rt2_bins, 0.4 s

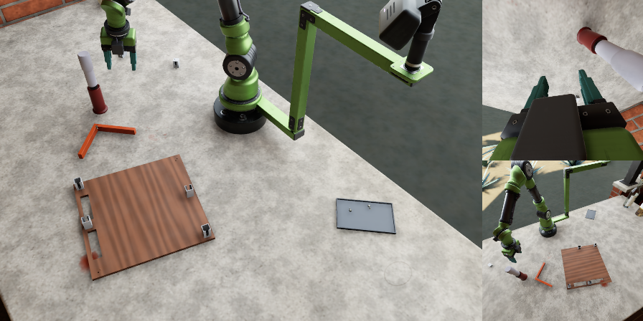R 245 -276 153, 3 -18 -98, 83 -54 12, 62. Camera 659 857 970, -41 -54 -74, -79 61 0

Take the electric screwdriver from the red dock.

0 145 101 144 195 93 96 87
